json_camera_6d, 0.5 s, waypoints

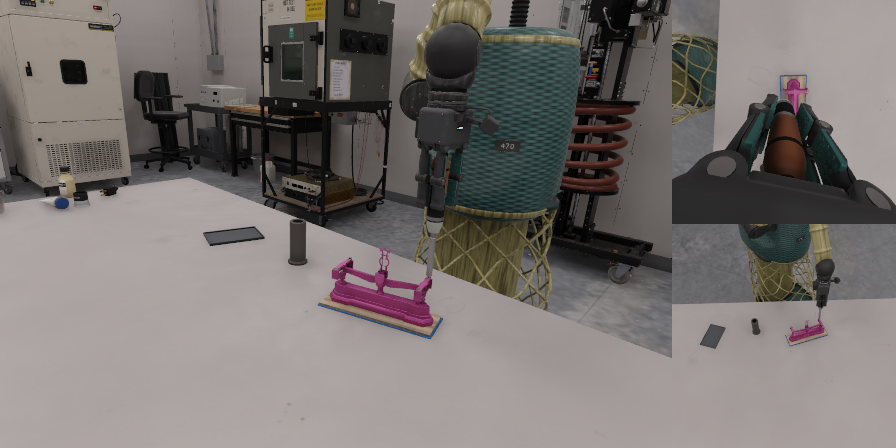R 176 -50 761, -3 95 32, -73 20 -66, 28. Camera 429, 3 -95 -32
{"arm": {"position": [0.176, -0.050, 0.761], "rotation": [0.685, 0.252, -0.684, -0.728, 0.196, -0.657], "gripper": 0.028}}

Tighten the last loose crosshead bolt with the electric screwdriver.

{"arm": {"position": [0.176, -0.047, 0.763], "rotation": [0.684, 0.252, -0.684, -0.728, 0.194, -0.657], "gripper": 0.000}}
